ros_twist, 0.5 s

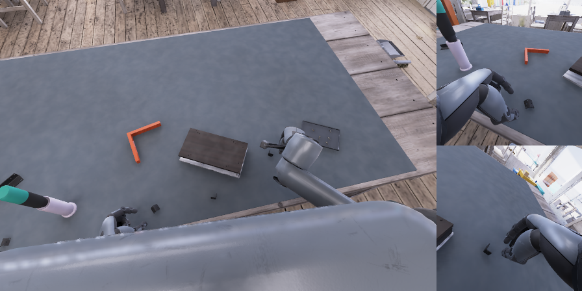R 400 -273 56, 0 0 -100, 87 -48 0, 10, tips 17 34 124, 25 60 124, 6 60 124, -13 40 67. L 225 228 41, 32 -47 -82, -72 -69 11, 21, tips 17 -20 123, 26 -72 125, 6 -44 75, -13 -40 67. Base. Camera 113 -8 692, 45 -6 -89, -12 -99 0

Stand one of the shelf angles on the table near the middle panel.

right_twist: {linear: {x: 0.000, y: 0.000, z: 0.000}, angular: {x: 0.00, y: 0.00, z: 0.00}}
right_gripper: {position: 0.010}
right_thumb: {thumb_x: 0.000, thumb_y: 0.000, thumb_z: 0.000}
right_index: {index_x: 0.000, index_y: 0.000, index_z: 0.000}
right_middle: {middle_x: 0.000, middle_y: 0.000, middle_z: 0.000}
right_ring: {ring_x: 0.000, ring_y: 0.000, ring_z: 0.000}
left_twist: {linear: {x: 0.035, y: -0.048, z: -0.010}, angular: {x: 0.00, y: 0.00, z: -0.05}}
left_gripper: {position: 0.021}
left_thumb: {thumb_x: 0.000, thumb_y: 0.000, thumb_z: 0.000}
left_index: {index_x: 0.000, index_y: 0.000, index_z: 0.000}
left_middle: {middle_x: 0.000, middle_y: 0.000, middle_z: 0.000}
left_ring: {ring_x: 0.000, ring_y: 0.000, ring_z: 0.000}
cmd_vel: {linear: {x: 0.000, y: 0.000}, angular: {z: 0.000}}
